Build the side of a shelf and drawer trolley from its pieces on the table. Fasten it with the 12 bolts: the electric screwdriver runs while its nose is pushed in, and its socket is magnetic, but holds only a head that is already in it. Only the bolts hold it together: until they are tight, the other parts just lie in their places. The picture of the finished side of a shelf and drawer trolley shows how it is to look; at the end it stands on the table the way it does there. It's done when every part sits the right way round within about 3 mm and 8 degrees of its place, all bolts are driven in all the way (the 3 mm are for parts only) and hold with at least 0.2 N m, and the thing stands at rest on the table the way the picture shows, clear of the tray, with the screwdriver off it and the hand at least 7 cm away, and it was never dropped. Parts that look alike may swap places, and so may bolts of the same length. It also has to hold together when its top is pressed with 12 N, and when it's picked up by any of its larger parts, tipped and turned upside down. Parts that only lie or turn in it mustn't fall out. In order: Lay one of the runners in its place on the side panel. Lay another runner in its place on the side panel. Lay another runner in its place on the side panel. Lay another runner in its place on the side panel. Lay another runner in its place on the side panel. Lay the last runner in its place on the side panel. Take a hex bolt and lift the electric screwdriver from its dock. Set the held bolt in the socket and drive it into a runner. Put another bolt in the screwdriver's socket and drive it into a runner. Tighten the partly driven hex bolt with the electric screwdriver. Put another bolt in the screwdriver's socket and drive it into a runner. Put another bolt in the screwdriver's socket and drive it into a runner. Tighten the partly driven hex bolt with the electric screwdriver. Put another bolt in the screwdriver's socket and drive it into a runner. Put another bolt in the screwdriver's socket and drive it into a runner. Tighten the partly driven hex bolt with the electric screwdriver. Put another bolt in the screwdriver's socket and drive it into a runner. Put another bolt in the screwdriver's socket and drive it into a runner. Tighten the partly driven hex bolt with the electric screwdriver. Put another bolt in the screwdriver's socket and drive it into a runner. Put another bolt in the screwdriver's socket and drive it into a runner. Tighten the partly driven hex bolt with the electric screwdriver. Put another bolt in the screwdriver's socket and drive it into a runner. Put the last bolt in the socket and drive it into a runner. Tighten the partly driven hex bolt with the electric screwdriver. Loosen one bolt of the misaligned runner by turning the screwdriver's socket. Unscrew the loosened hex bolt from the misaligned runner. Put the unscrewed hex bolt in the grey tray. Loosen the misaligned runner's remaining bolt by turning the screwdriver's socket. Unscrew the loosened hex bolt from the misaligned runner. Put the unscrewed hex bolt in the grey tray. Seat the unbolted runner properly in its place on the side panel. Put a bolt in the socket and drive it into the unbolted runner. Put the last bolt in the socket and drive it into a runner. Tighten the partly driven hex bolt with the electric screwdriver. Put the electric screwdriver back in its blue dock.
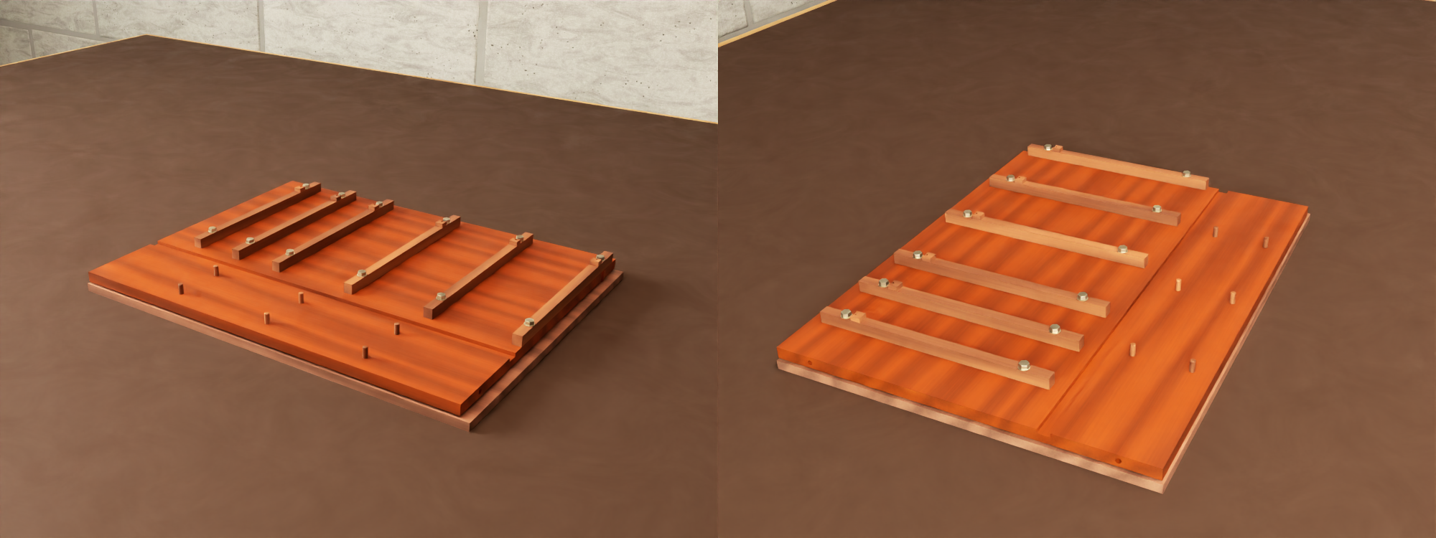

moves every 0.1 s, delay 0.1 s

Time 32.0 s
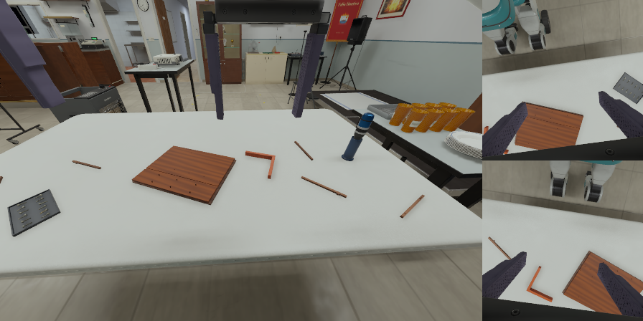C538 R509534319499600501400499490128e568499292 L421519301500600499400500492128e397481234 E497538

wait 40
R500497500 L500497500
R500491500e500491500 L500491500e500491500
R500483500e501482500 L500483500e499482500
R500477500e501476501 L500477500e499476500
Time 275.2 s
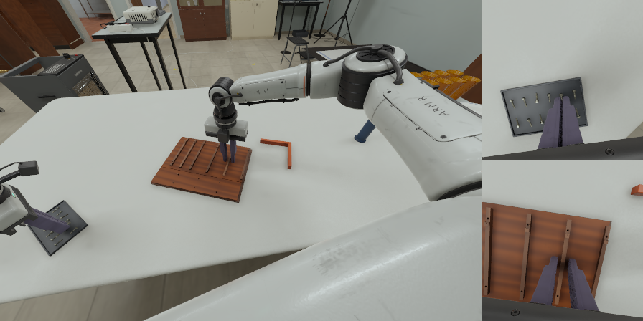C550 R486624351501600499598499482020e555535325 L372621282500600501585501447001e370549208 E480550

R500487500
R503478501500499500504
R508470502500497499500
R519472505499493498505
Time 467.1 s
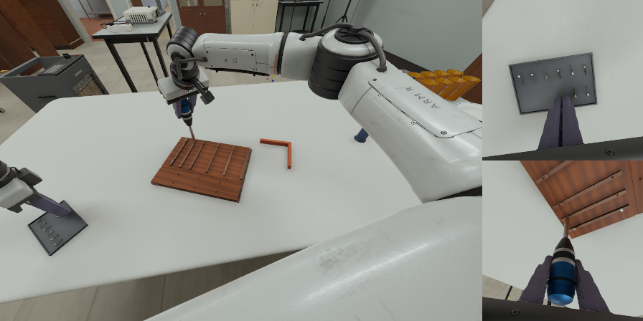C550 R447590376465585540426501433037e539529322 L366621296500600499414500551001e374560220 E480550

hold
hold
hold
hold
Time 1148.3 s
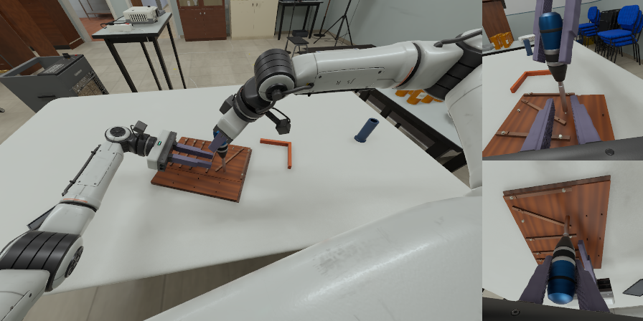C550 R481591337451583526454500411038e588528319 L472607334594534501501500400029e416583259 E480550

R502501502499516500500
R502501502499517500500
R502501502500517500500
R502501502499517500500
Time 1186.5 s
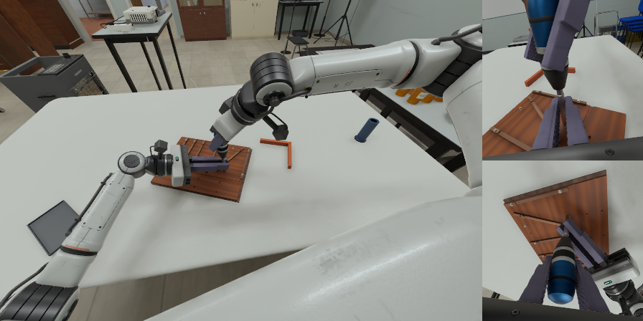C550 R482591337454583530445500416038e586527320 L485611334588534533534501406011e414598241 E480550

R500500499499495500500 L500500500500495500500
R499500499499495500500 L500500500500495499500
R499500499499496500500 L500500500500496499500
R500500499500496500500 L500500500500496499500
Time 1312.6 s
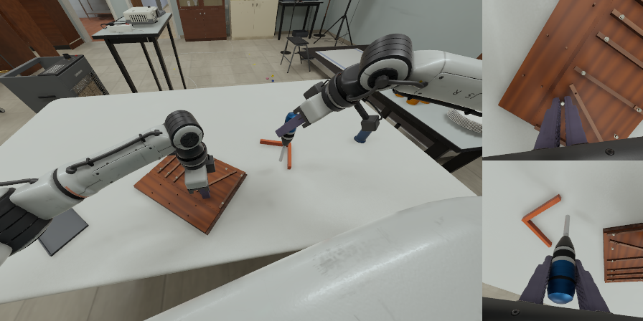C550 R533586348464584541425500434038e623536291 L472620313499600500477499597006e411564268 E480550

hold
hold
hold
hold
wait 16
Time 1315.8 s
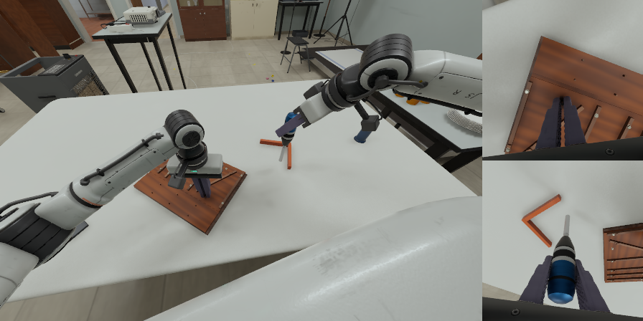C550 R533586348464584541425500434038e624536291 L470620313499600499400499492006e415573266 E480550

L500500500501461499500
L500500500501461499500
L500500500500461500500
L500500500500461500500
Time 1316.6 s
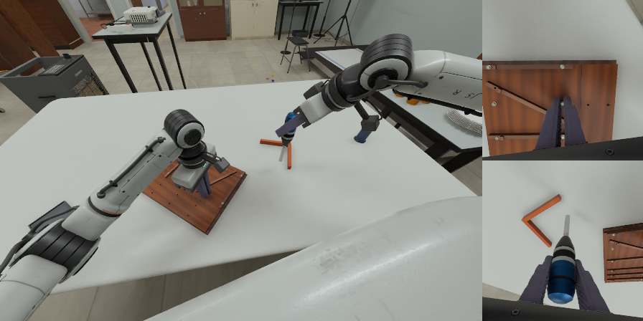C550 R533586348464584541425500434038e623536291 L469620312500600499472499404006e422582263 E480550

L500500500500461499500
L500500500500466499500
L500500500500481500500
hold
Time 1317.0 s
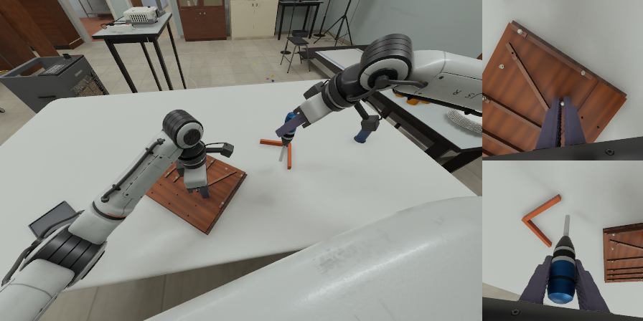C550 R533586348464584541425500434038e624536291 L470620311501600500525500403006e424585262 E480550

hold
hold
L500500500500500500507
hold
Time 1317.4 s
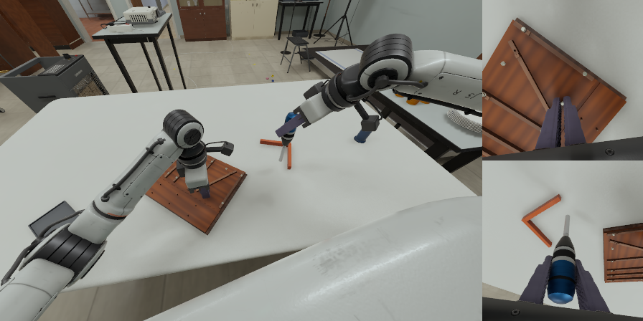C550 R533586348464584541425500434038e624536291 L470620311501600500527500404006e424585262 E480550

hold
hold
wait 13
L500500500500504500500
L500500500500515500500
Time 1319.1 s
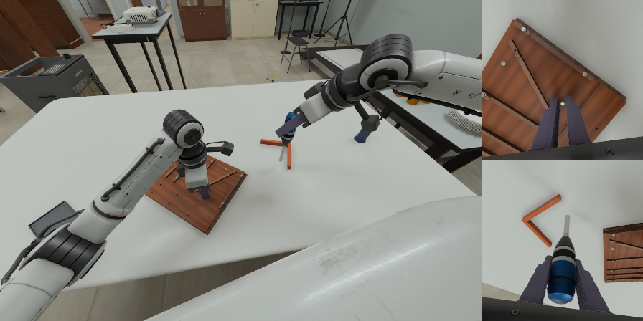C550 R533586348464584541425500434038e623536291 L470620311501600500527500404013e424585262 E480550

L500500500500525500500
L500499500500530500500
L500500499500530500500
L500500499500530500500
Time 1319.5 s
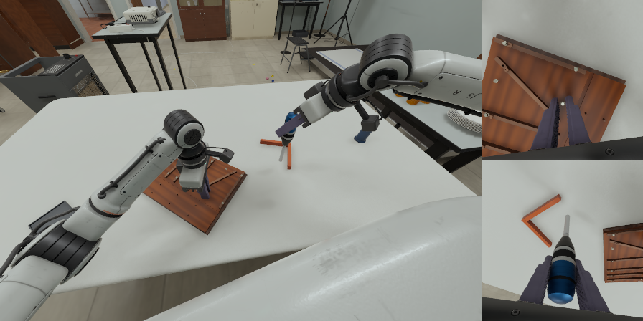C550 R533586348464584541425500434038e624536291 L469620311500600500493500400013e422582263 E480550

L500500500500530500500
L500499500500530500500
L499500500499530500500
L499500500500530500500
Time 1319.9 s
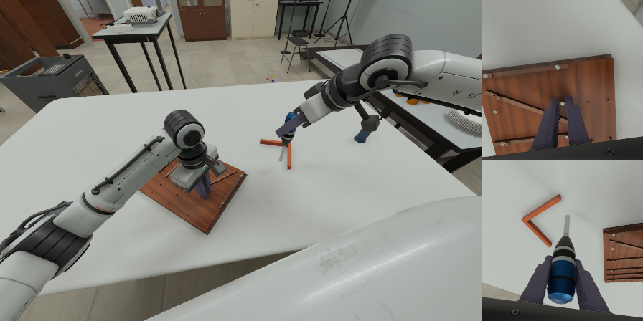C550 R533586348464584541425500434038e623536291 L469620312500600500449500414013e419579264 E480550

L500500500500530500500
L501500500500530500500
L501500500500529500500
L500499500500529500500
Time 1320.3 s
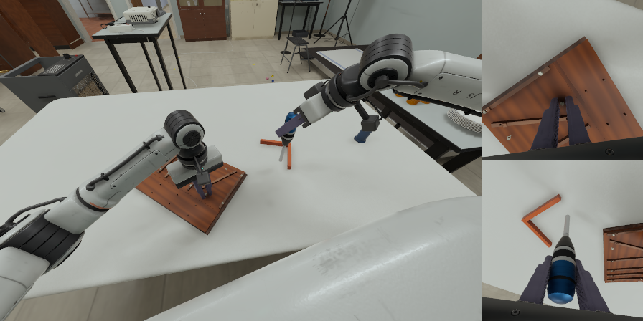C550 R533586348464584541425500434038e623536291 L469621313500600499416499446013e417576265 E480550

L500500500500530500500
L500500500500530500500
L500500499500530501500
L500500499500530501500
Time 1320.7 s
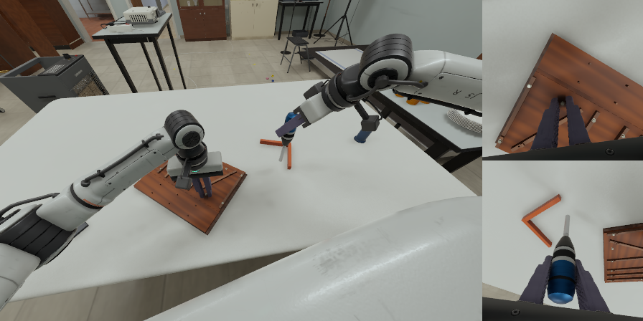C550 R533586348464584541425500434038e623536291 L470620313499600500401499489013e415573265 E480550

L500499500500530500500
L500499500500530500500
L500500501500530500500
L500500501500530500500
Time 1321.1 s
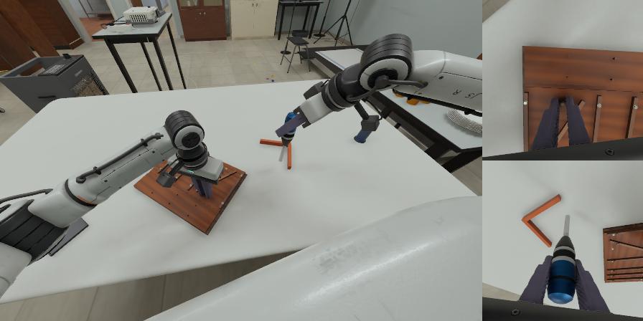C550 R533586348464584541425500434038e624536291 L470620313499600500406499535013e413570266 E480550

L500500500499530500500
L500500499500530500500
L500500500500529500500
L500500500500530500500
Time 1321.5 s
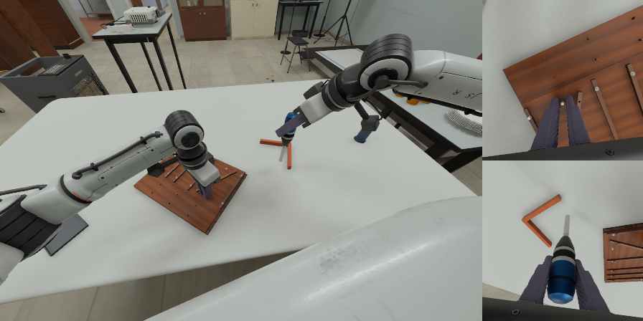C550 R533586348464584541425500434038e623536291 L471620313499600501432499573013e412568267 E480550

L500500500500530500500
L500499500500526500500
L500499500500514500500
L500500500500504500500
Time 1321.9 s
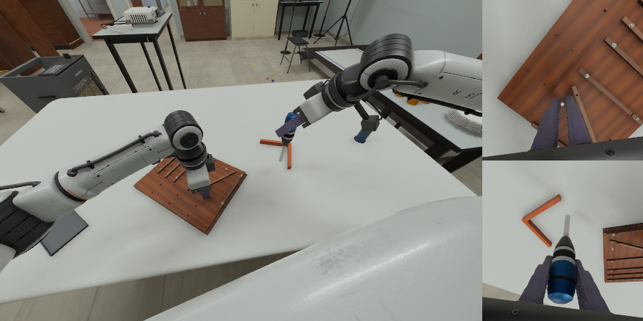C550 R533586348464584541425500434038e624536291 L472620313499600501470499595013e411565267 E480550

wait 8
L500500500500500500496
hold
hold
hold
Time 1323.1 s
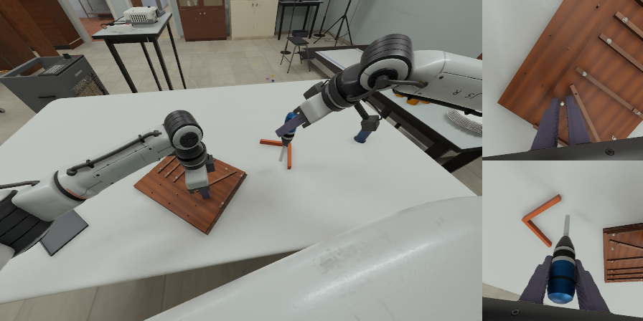C550 R533586348464584541425500434038e623536291 L472620313499600501473499596013e411565267 E480550

hold
L500500500500500500497
hold
L500500500
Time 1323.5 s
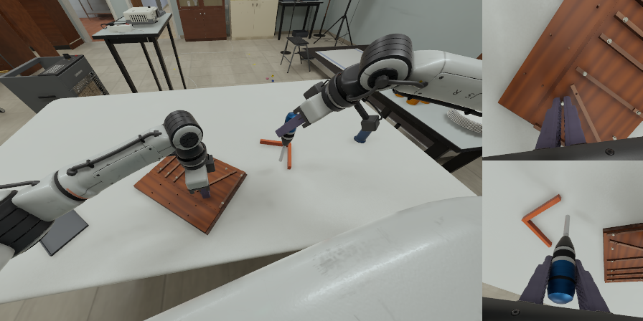C550 R533586348464584541425500434038e623536291 L472620313499600501473499596006e411565267 E480550

hold
hold
hold
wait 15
L500500500500495500500
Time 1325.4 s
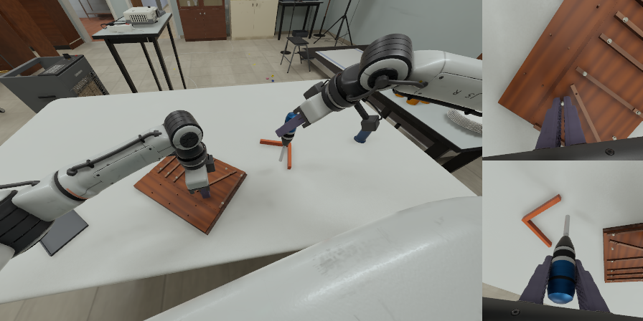C550 R533586348464584541425500434038e623536291 L472620313499600501473499596006e411565267 E480550

L500500500500480500500
L500500500500467500500
L500500500501462500500
L500500500501461500500
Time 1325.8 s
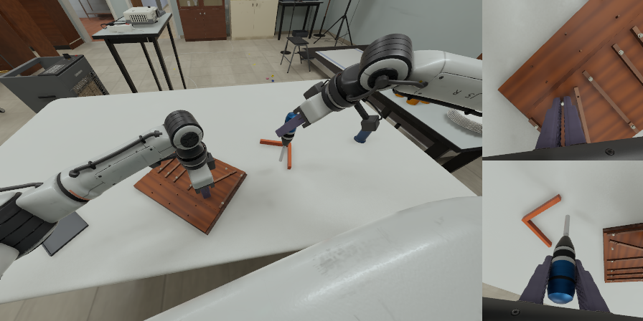C550 R533586348464584541425500434038e624536291 L471620313499600500447499585006e412567267 E480550

L500500500500461500500
L500500500500462500500
L500500500500462500500
L500500500500461499500
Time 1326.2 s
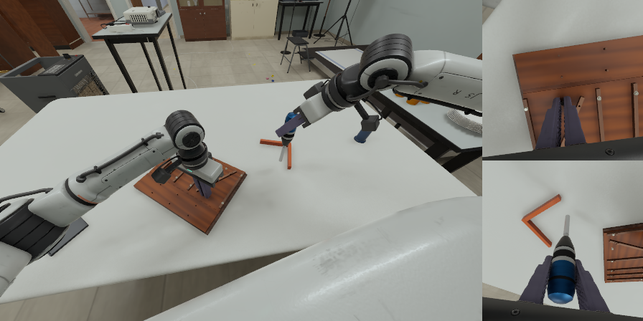C550 R533586348464584541425500434038e623536291 L470620313498600500409498541006e414571266 E480550

L500500500500461499500
L500500500500462500500
L500500500500462500500
L500500500501461500500
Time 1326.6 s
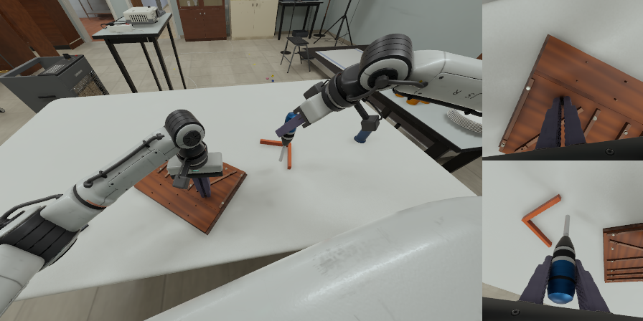C550 R533586348464584541425500434038e624536291 L470620313499600499402499482006e416575265 E480550

L500500500501461500500
L500500500500461500500
L500500500500461499500
L500500500501462499500
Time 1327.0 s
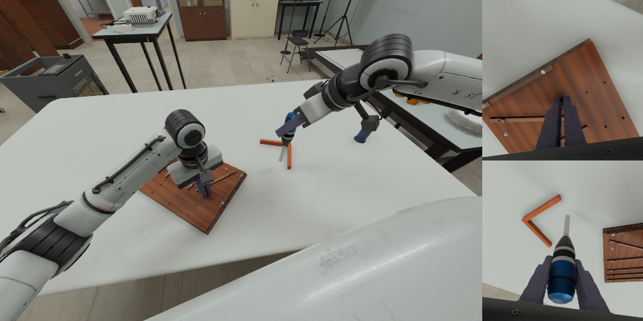C550 R533586348464584541425500434038e624536291 L469620312499600499429499430006e420580264 E480550

L500500500501462500500
L500500500500461500500
L500500500500461500500
L500500500500462500500
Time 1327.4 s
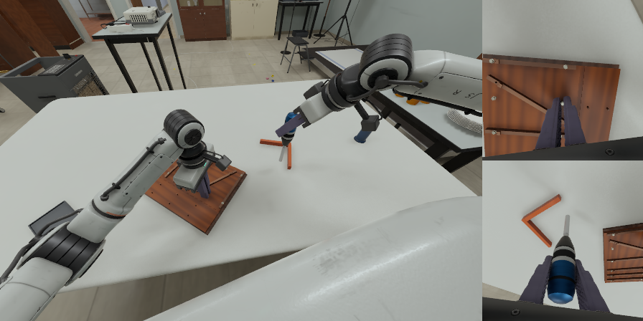C550 R533586348464584541425500434038e623536291 L469620311500600499481499402006e424585262 E480550

L500500500500467500500
L500500500500481500500
hold
hold
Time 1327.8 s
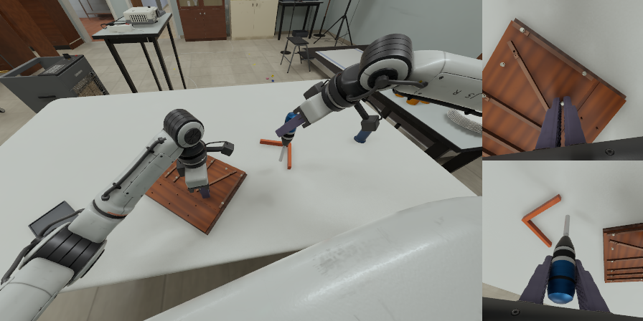C550 R533586348464584541425500434038e623536291 L470620311500600499527499404006e424585262 E480550

hold
L500500500500500500507
hold
hold
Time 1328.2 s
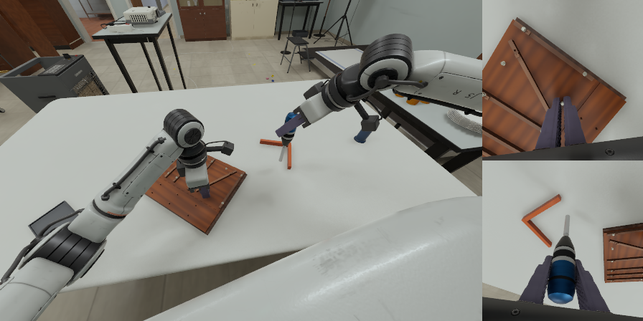C550 R533586348464584541425500434038e624536291 L470620311500600499527499404006e424584262 E480550

hold
hold
hold
hold
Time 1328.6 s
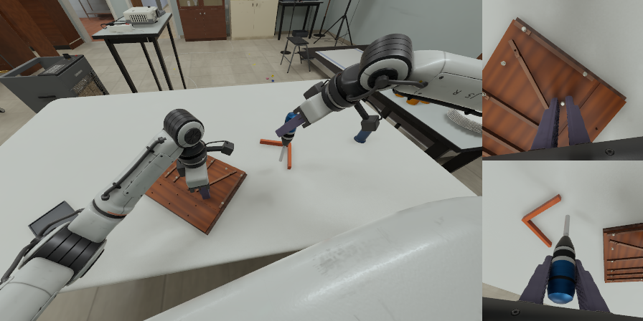C550 R533586348464584541425500434038e623536291 L470620311500600499527499404013e424584262 E480550

hold
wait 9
L500500500500504500500
L500500500500515500500
L500500500500525500500
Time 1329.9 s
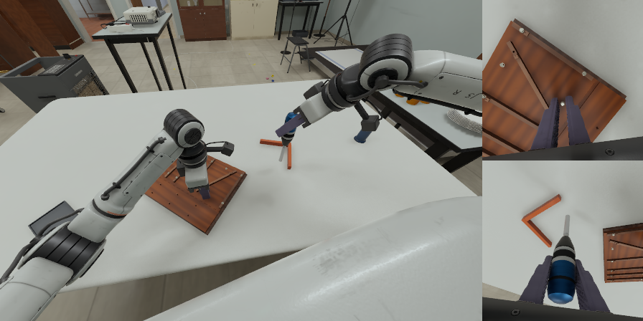C550 R533586348464584541425500434038e623536291 L470620311500600499521499402013e424584262 E480550

L500500500500530500500
L500500499500531500500
L499499500500530500500
L500500500500529500500
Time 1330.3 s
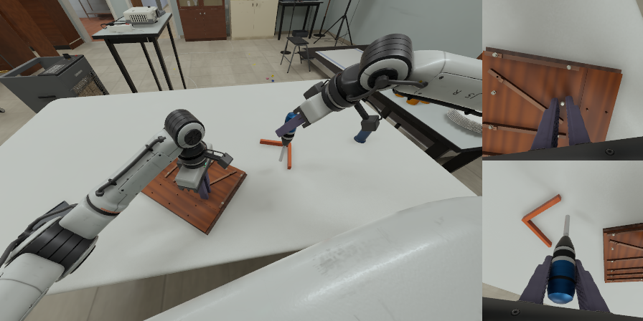C550 R533586348464584541425500434038e623536291 L469620311500600499476499403013e421581263 E480550

L500500500500529500500
L500500499500530500500
L500499500500530500500
L500500500499530500500
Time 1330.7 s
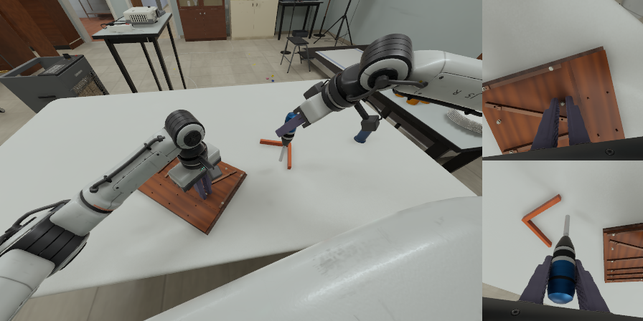C550 R533586348464584541425500434038e624536291 L469620312499600500436499424013e418578264 E480550

L499500500500530500500
L500500500500530500500
L500500500500530501500
L500500500500530501500
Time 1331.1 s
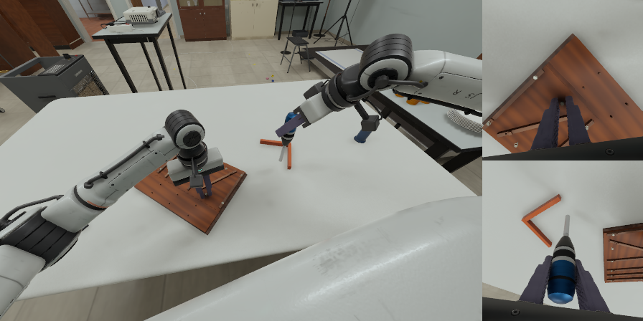C550 R533586348464584541425500434038e624536291 L469620313499600500408499461013e416575265 E480550

L500499501500530500500
L500500500500530500500
L500500500500529500500
L500500500500529500500
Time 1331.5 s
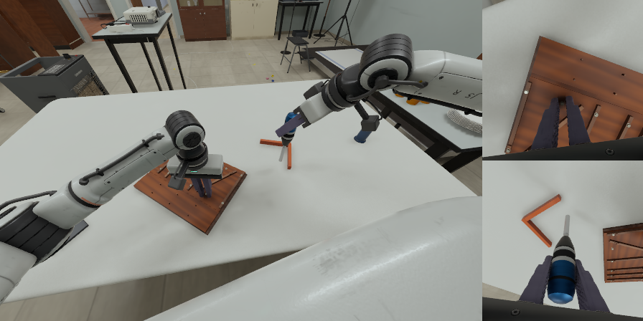C550 R533586348464584541425500434038e624536291 L470620313498600501400498506013e414572266 E480550

L501500500499530500500
L501499500499530500500
L500499500500530500500
L499500500500530500500
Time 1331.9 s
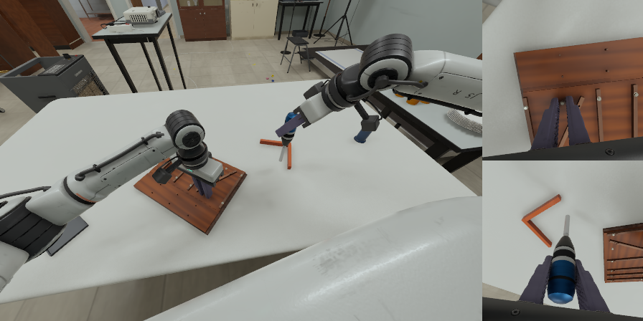C550 R533586348464584541425500434038e623536291 L471620314498600500413498550013e413569267 E480550

L499500500500530500500
L500500500500530500500
L501500500500530500500
L500500500500530500500
